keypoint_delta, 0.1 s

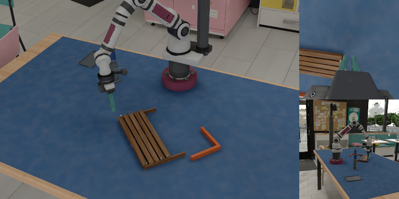R -221 1072 1328, 7 99 -9, -37 11 92, 12. Camera 1130, -3 61 79, 100 6 0

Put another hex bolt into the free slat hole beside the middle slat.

R465502545512500505514500506
